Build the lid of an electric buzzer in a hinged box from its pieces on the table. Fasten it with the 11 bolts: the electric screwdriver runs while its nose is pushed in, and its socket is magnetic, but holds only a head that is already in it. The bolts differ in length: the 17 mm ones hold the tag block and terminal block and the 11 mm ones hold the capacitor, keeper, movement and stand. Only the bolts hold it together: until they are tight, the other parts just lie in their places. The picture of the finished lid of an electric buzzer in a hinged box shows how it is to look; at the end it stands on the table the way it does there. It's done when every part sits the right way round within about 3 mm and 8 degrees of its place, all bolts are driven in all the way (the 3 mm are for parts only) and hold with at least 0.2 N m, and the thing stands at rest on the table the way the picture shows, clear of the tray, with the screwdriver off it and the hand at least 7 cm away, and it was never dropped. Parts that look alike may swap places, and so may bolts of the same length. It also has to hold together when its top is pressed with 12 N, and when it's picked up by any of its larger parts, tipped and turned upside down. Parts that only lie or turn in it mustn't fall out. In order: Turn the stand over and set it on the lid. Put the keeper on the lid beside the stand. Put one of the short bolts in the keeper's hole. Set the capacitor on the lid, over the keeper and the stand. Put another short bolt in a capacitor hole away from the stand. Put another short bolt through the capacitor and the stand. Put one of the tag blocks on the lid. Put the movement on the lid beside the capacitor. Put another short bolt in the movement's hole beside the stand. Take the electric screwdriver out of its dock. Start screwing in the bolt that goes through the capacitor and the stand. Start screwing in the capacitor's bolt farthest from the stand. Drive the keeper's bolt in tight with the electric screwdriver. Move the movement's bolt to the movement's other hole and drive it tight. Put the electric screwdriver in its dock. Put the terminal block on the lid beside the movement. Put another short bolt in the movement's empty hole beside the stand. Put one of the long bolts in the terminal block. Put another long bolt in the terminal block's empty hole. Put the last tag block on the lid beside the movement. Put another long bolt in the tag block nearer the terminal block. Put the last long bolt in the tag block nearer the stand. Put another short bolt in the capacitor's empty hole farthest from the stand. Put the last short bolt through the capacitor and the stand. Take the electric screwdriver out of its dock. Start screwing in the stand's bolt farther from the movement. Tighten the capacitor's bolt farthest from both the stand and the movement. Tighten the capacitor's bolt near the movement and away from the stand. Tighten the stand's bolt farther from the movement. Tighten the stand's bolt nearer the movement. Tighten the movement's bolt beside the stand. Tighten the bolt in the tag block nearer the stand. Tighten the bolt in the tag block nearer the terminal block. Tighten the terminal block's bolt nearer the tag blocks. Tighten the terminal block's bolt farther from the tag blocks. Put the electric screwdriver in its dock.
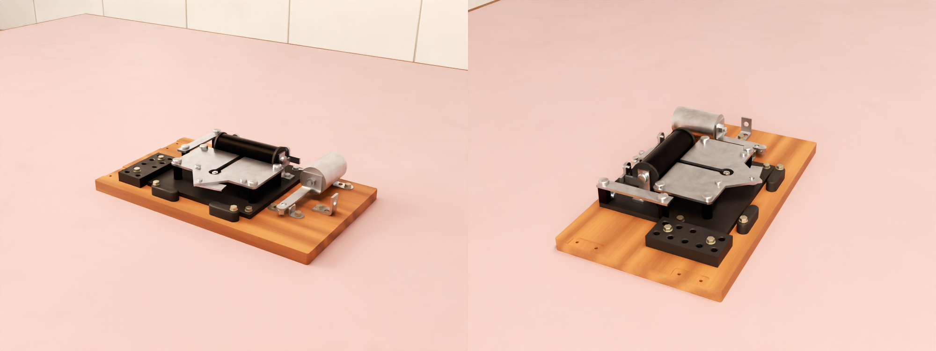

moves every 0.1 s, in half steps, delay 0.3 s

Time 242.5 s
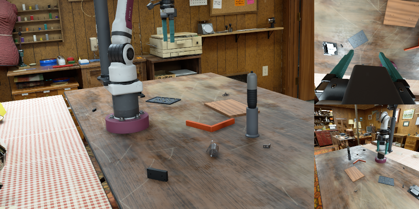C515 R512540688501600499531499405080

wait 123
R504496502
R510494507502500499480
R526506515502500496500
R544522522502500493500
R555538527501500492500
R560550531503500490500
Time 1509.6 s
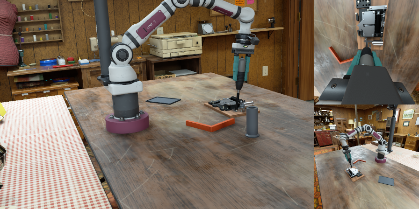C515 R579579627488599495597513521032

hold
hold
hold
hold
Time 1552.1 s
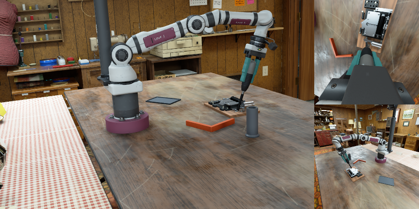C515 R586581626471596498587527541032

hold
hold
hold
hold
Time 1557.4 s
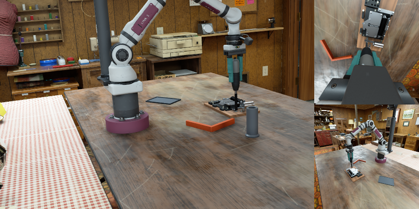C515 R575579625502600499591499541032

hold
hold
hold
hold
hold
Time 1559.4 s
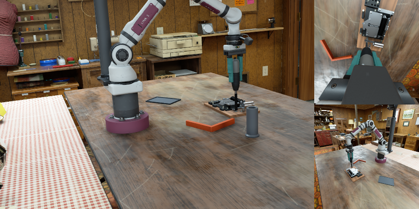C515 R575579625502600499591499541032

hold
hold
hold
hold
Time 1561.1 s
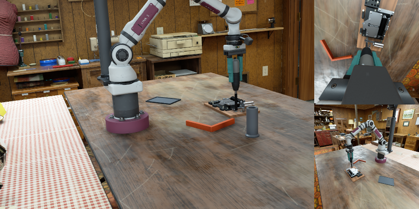C515 R575579625502600499591499541032

hold
hold
hold
hold
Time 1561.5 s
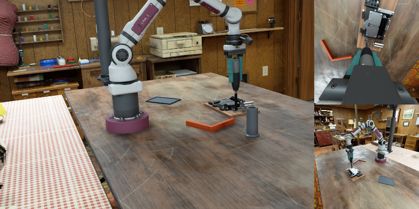C515 R575579625502600499591499541032

hold
hold
hold
hold
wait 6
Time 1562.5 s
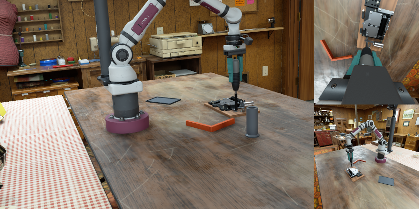C515 R575579625502600499591499541032

hold
hold
hold
hold
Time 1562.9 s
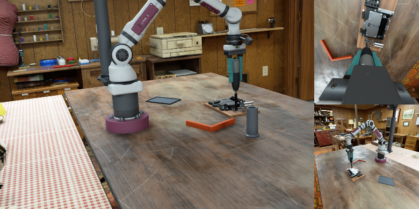C515 R575579625502600499591499541032

hold
hold
hold
hold
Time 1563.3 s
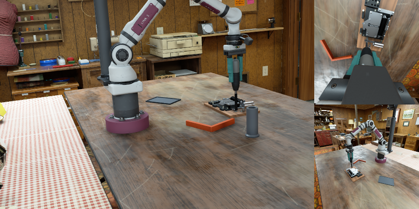C515 R575579625502600499591499541032

hold
hold
hold
hold
hold
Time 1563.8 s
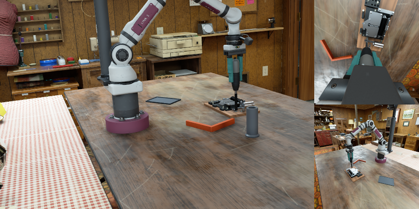C515 R575579625502600499591499541032

hold
hold
hold
hold
hold
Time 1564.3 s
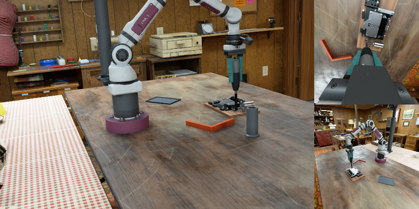C515 R575579625502600499591499541032

hold
hold
hold
hold
hold
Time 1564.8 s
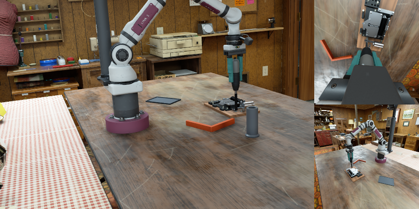C515 R575579625502600499591499541032

hold
hold
hold
hold
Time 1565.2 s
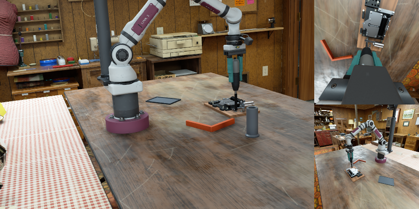C515 R575579625501600499591499541032

hold
hold
hold
hold
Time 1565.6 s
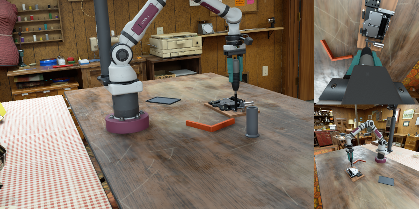C515 R575579625501600499591499541032

hold
hold
hold
hold
hold
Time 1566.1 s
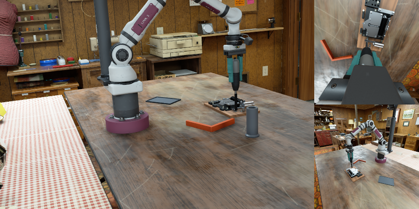C515 R575579625501600499591499541032

hold
hold
hold
hold
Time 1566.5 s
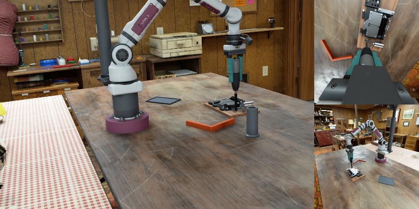C515 R575579625501600499591499541032

hold
hold
hold
hold
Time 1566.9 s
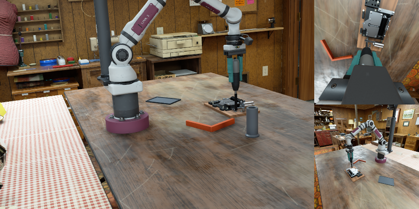C515 R575579625501600499591499541032

hold
hold
hold
hold
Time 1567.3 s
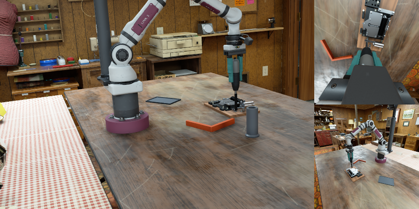C515 R575579625501600499591499541032

hold
hold
hold
hold
R500502500
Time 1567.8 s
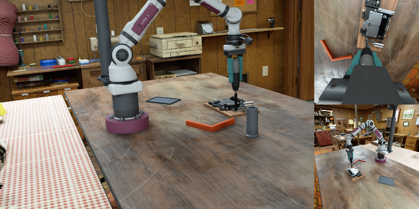C515 R575579625501600499591499541032

hold
hold
R500502500
R500504500
